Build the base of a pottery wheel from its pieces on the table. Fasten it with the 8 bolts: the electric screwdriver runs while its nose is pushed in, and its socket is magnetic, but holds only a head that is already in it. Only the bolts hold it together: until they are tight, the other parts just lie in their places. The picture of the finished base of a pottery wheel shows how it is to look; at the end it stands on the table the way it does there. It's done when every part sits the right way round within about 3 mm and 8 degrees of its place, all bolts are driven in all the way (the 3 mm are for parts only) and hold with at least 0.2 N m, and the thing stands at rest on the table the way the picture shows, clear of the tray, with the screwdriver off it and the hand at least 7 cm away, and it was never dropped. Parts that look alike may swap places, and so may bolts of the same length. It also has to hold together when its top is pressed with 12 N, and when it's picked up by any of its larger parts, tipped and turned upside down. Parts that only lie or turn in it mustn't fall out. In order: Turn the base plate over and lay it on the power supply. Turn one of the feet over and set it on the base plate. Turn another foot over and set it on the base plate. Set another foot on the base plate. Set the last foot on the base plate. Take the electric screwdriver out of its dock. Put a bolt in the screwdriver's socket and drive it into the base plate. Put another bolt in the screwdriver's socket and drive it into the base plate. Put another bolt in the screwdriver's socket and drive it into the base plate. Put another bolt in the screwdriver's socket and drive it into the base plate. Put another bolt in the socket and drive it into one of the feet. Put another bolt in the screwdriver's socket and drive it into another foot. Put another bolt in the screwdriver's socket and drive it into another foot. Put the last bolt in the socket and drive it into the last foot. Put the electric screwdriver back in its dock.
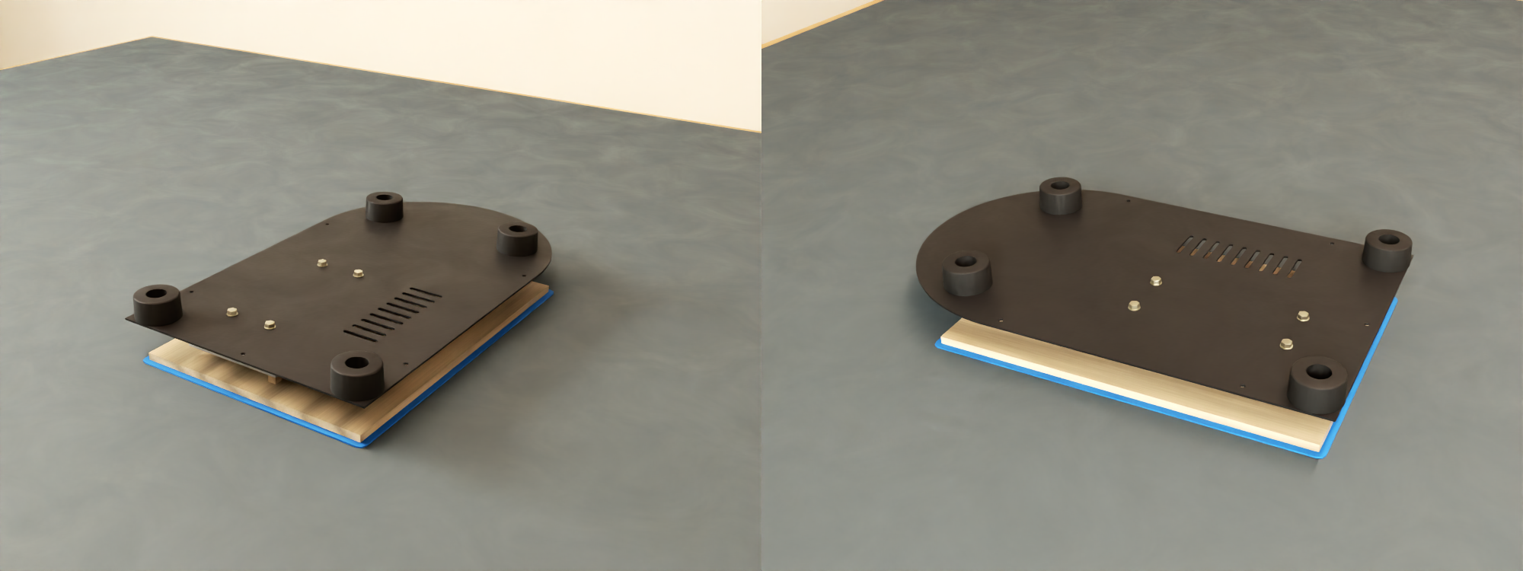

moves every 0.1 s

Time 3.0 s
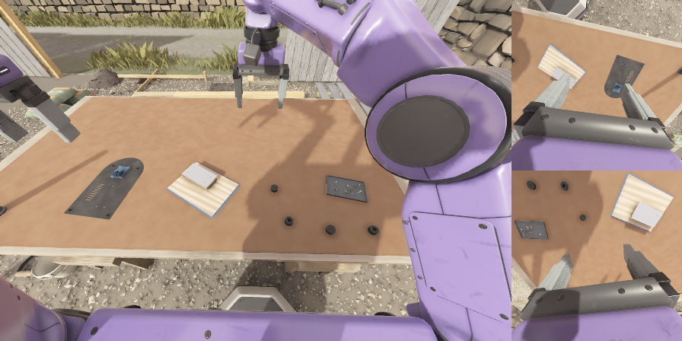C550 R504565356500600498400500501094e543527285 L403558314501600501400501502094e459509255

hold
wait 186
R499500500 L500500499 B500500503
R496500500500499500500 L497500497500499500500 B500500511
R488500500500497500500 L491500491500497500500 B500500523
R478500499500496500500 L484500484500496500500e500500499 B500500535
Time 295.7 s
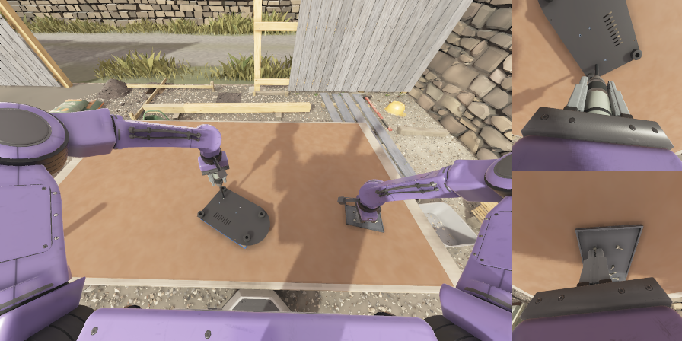C550 R611682329518598499509500600002e608555288 L467643351501600501406501467035e416546299

L500498500
hold
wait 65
L500501500
L500503500
L500504500
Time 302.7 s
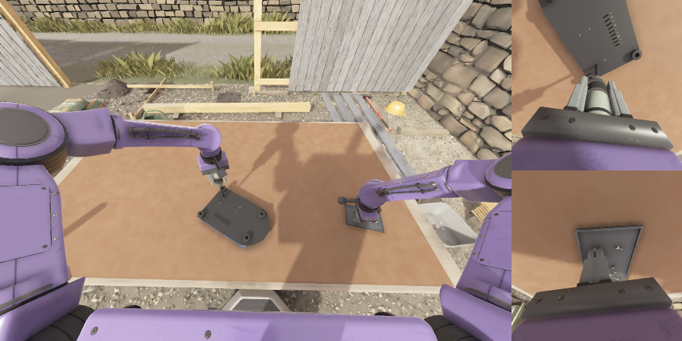C550 R612682329518598499509500600002e608555288 L468643351501600501406501467035e416546299

L500505500
hold
L499504500
hold
hold
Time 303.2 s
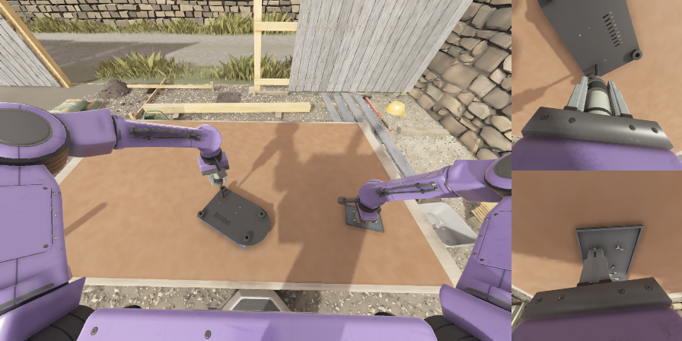C550 R612682329518598499509500600002e608555288 L467643351501600501406501467035e416546299

L500503499
hold
L501503500
L501503501
L500503501
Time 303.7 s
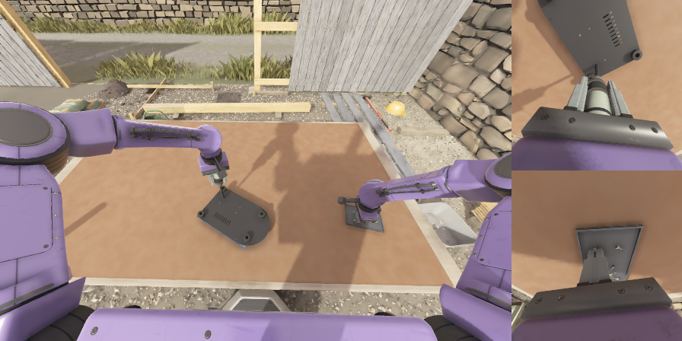C550 R612682329518598499509500600002e608555288 L468643351500600501406501467035e416546299

L500502501
L499500500
L499499500
L499499499
hold
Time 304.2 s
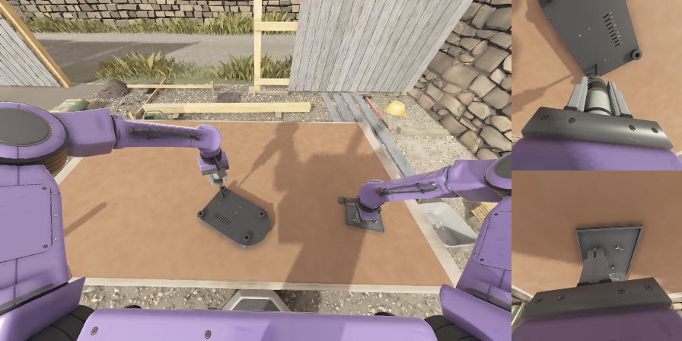C550 R612682329518598499509500600002e608555288 L467643351501600501406501467035e416546299

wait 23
L500500500
L500501500
L500503500
L500504500
L500505500
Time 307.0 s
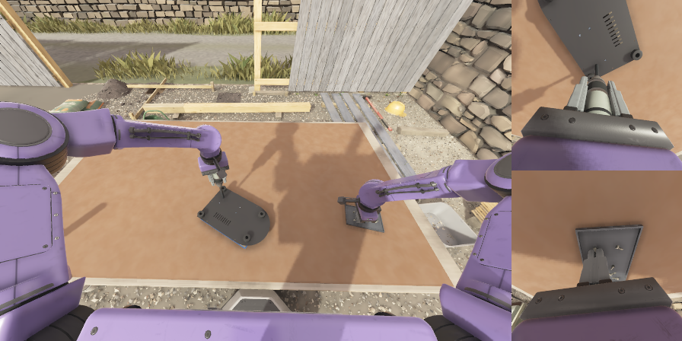C550 R611682329518598499509500600002e608555288 L467643351501600501406501467035e416546299

L500505500
hold
hold
hold
hold
